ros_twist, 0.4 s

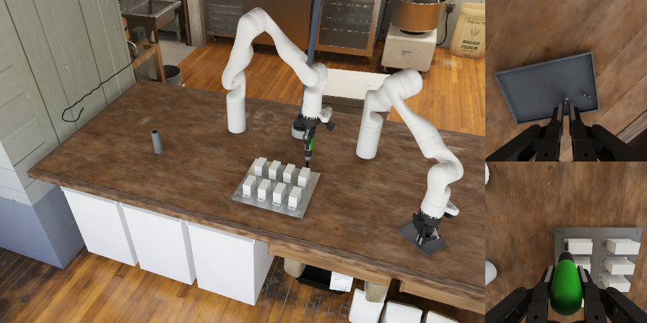R 326 107 193, 0 1 -100, 100 -2 0, 34. L 556 591 39, 0 0 -100, 79 62 0, 8. Camera 1689 368 1190, -72 -30 -62, -36 93 -3

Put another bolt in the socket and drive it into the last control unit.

right_twist: {linear: {x: 0.000, y: 0.000, z: 0.000}, angular: {x: 0.00, y: 0.00, z: 0.00}}
right_gripper: {position: 0.025}
left_twist: {linear: {x: 0.001, y: -0.002, z: -0.024}, angular: {x: 0.01, y: 0.01, z: -0.22}}
left_gripper: {position: 0.009}
